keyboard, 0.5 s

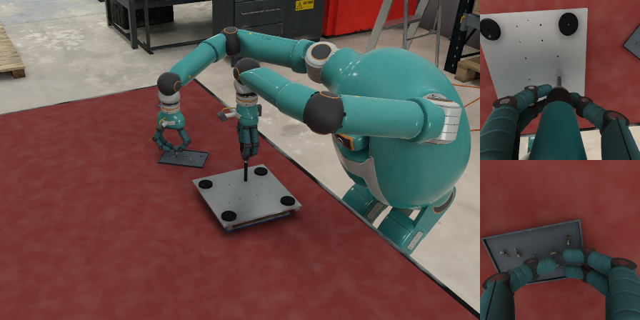R -200 887 1520, 0 100 0, -95 0 32, 7, tips 0 -13 129, 12 12 131, -12 12 131. L 33 764 1326, 1 100 1, -32 0 95, 22, tips 0 20 145, 12 -19 146, -12 -20 146. Base. Camera 913, 1 52 86, 100 -2 0

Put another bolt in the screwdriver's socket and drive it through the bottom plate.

R> d2 f3 w4 q16 x1 L> x14
